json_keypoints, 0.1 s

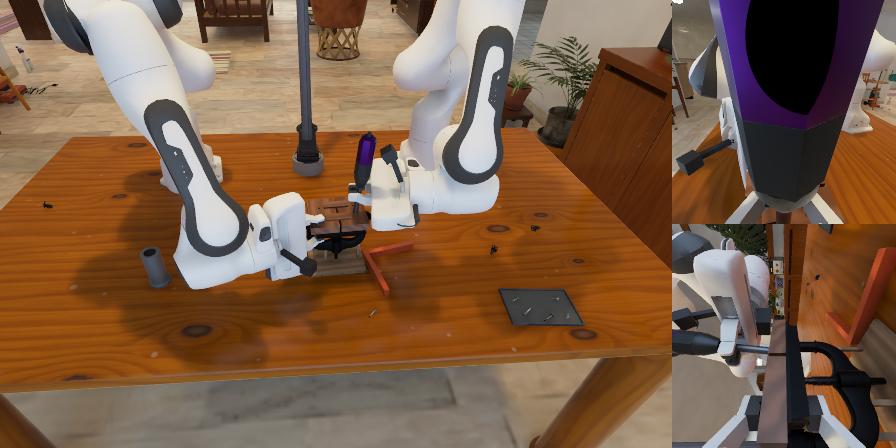R 473 17 133, -40 92 0, 0 -1 -100, 34. L 445 94 206, -11 -99 -3, -99 11 6, 11. Camera 1118 3 669, -78 6 -63, 7 100 1
{"right": {"points": [521.4, -92.6, 133.8, 473.1, 17.4, 160.2, 473.0, 17.1, 106.5]}, "left": {"points": [458.2, 213.5, 210.2, 429.5, 96.0, 207.2, 459.9, 92.6, 205.2]}}

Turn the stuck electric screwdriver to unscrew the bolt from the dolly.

{"right": {"points": [520.9, -91.6, 132.9, 472.8, 18.4, 143.5, 472.7, 18.4, 122.4]}, "left": {"points": [437.8, 216.8, 211.9, 432.9, 96.6, 207.1, 453.1, 97.5, 205.6]}}
